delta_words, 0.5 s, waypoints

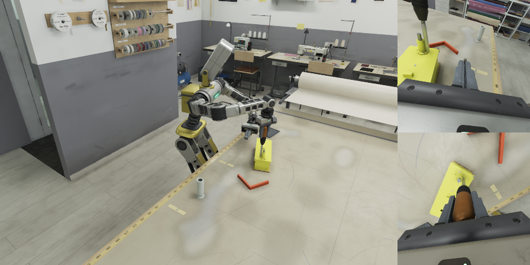R 389 741 1339, 0 100 0, -88 0 -47, 33. L 321 842 1486, -38 23 -90, -92 3 39, 2. Base. Camera 982, 0 48 88, 100 -1 0

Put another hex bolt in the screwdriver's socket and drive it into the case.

R right 1 down 6 near 1 tipaway 0 close 33 L left 8 down 2 near 16 tipleft 2 close 2
